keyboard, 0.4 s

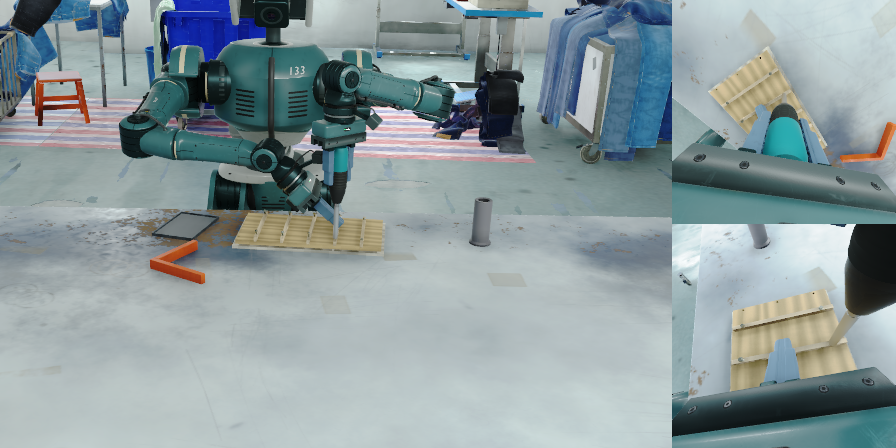R 23 665 1792, 73 68 -5, -7 0 -100, 0. L 19 544 1729, -1 100 0, -76 -1 -65, 38. Base. Camera 705, 1 35 94, 100 -3 0

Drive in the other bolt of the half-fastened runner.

L> r10 x10
